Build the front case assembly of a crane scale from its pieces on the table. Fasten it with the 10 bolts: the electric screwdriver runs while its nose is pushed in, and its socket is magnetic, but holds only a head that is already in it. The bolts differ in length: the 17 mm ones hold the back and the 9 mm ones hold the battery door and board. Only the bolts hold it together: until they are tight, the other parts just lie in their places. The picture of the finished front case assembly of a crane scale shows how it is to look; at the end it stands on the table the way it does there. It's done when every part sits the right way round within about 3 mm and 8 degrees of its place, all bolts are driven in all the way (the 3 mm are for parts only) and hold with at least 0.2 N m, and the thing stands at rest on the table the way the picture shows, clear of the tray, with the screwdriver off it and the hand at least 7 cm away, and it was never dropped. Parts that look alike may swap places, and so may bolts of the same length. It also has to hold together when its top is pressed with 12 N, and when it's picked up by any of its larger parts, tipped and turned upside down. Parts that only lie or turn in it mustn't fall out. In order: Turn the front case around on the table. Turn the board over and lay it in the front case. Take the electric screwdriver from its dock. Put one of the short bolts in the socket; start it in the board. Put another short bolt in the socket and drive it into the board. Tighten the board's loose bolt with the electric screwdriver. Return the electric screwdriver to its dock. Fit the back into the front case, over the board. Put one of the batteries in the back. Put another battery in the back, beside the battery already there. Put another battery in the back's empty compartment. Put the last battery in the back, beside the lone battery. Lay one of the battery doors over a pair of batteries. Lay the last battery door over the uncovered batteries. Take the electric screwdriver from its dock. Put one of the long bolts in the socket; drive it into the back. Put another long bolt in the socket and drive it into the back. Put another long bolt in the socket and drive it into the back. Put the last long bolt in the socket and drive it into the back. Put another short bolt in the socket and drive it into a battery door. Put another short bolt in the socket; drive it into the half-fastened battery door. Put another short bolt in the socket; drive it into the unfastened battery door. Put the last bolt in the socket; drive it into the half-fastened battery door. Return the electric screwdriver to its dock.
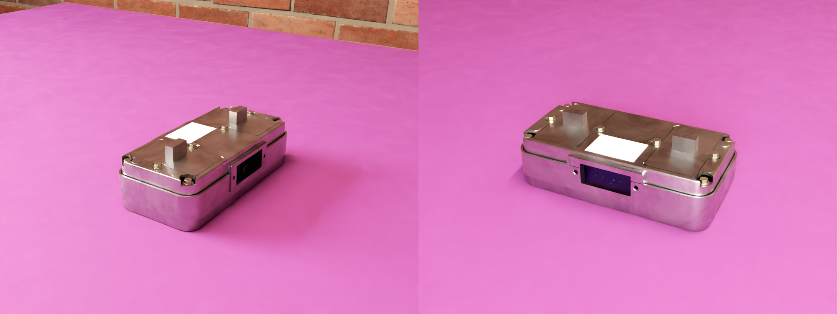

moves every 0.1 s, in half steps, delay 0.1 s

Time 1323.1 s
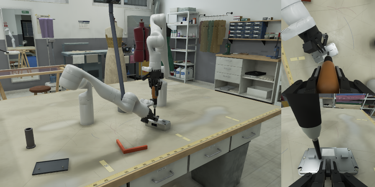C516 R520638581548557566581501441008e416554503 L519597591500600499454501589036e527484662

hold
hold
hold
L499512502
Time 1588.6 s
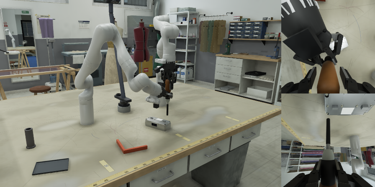C516 R538596579557542571422501562030e451503550 L538582577500600499454501589058e532486654

L502440501
L509426505
L528422519
L551434536
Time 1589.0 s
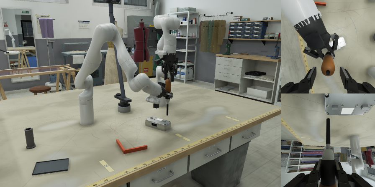C516 R538596579557542571422501562030e451503550 L540568578500600499454501589058e534485657

L571460550
R496498500 L581486557
R485496499500496500500 L585500562
R467494499500492500500 L585500562
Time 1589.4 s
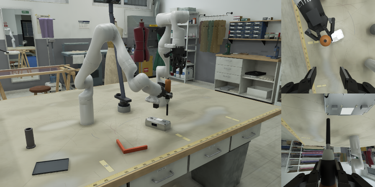C516 R537596579556541571421501562030e451503549 L557563590500600499454501589058e539481667

R445492498500488500500 L586498560
R425490497500484500500 L587500558
R409486493500480500500 L582498556
R400484493502478501500 L569500549
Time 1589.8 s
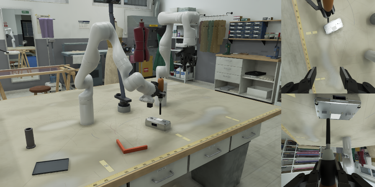C516 R524594579550542576416502554030e447502549 L573563601499600499454501589058e542479674

R396484496502478501500 L550498537
R396486496500476500500 L533500524
R395486495500476500500 L515498510
R394488497501476503500
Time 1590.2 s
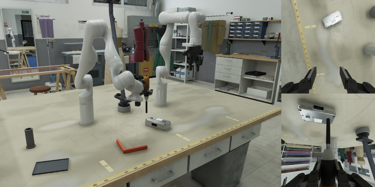C516 R502591578538542583409502540030e439499548 L583562608499600499454501589058e545478678

R394488497501476503500
R396486496502474501500
R395486493500476500500
R397486494500476500500
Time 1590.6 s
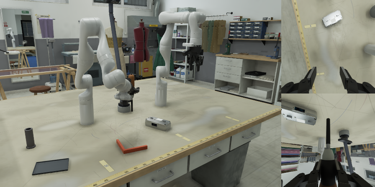C516 R480588577523542588403502524030e433496547 L583562608500600499454501589058e545478678

R395486495502476501500
R395486495501476503500
R395488490501476503500
R396488487499474502500
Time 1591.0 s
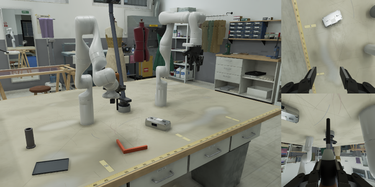C516 R454585575506542591400502506030e425494548 L583562608500600499454501589058e545478678

R396490482502474501500
R398490479502474501500
R398492474501476503500
R398494470499476502500
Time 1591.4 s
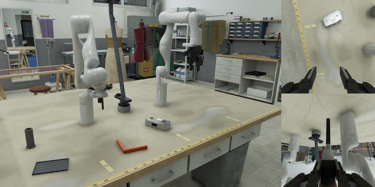C516 R435583571492541591400502491030e421493548 L583562608500600499454501589058e545478678

R399496465500474500500
R400500462500474500500
R405502458501474503500
R407502454501474503500
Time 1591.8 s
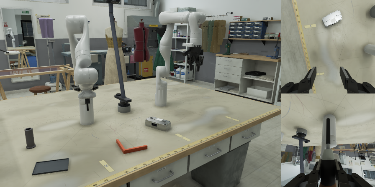C516 R411583563475542587404502472030e415494545 L583562608500600499454501589058e545478678

R406502451499474502500
R408504448499476502500
R411504445499476502500
R411504445501476503500
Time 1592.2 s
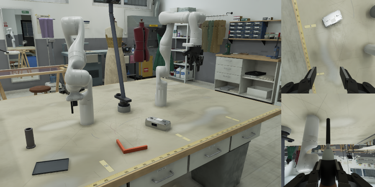C516 R392584552461542582410502456030e410496542 L583562608500600499454501589058e545478678

R410504442500476500500
R410506440500476500500
R410504440499474502500
R411506441499474502500
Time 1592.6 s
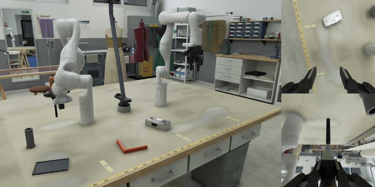C516 R373585539448542574419502442030e406499538 L583562608500600499454501589058e545478678

R410506442499476502500
R412508443499476502500e472512488
R418514446499478502500
R428528452499480502500
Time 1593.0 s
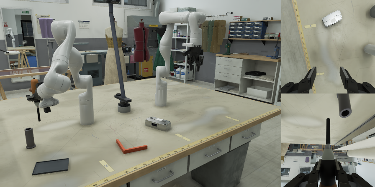C516 R355587528437542565429501430030e400501536 L583562608500600499454501589058e545478678

R448542466499484502500
R467554481500490500500
R487560491500494500500
R495560497
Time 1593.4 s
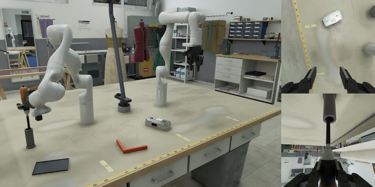C516 R347597523432541560434501425030e398507530 L583562608500600499454501589058e545478678

R500558500
R501558498
R501558498
R501554498e491534473
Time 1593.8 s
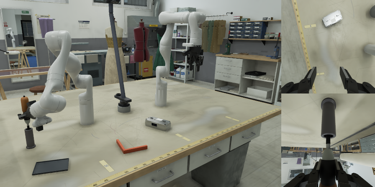C516 R347610523431541560435501424030e398515523 L583562608500600499454501589058e545478678

R501546498
R500534500
R501516498
hold
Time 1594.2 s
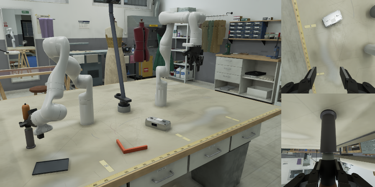C516 R347618522431541560435501424030e397520519 L583562608500600499454501589058e545478678

hold
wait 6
R503500499500500500528
R500500500
hold
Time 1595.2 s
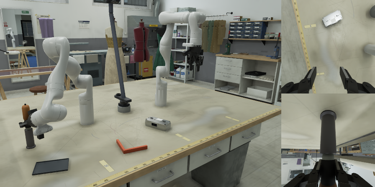C516 R347618522431541560435501424038e397520519 L583562608500600499454501589058e545478678

hold
hold
hold
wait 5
R505498496
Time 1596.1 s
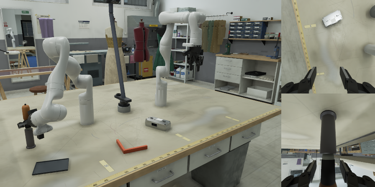C516 R347618522431541560435501424058e397520519 L583562608500600499454501589058e545478678

R512494490
R522488484
R530482477
R535478471
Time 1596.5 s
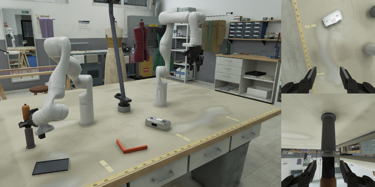C516 R351615519431541560435501424058e400519519 L583562608500600499454501589058e545478678

R535478471
R531482475500500500500
R522488480
R514492487
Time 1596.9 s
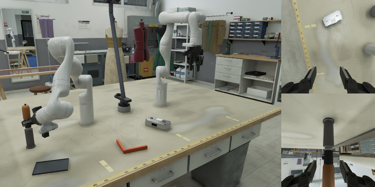C516 R357612514431542560435501424058e403519519 L583562608500600499454501589058e545478678

hold
hold
hold
hold
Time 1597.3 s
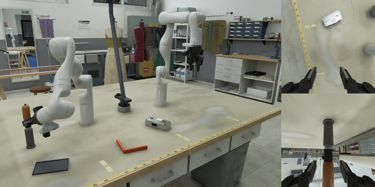C516 R358611513431542560435501424058e404520519 L583562608500600499454501589058e545478678

hold
hold
hold
hold
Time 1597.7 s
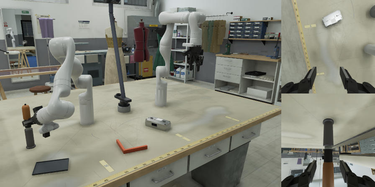C516 R358611513431542560435501424058e404520519 L583562608500600499454501589058e545478678

hold
hold
hold
hold
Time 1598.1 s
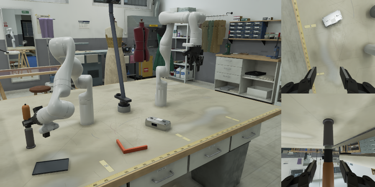C516 R358611513431542560435501424058e404520519 L583562608500600499454501589058e545478678

done
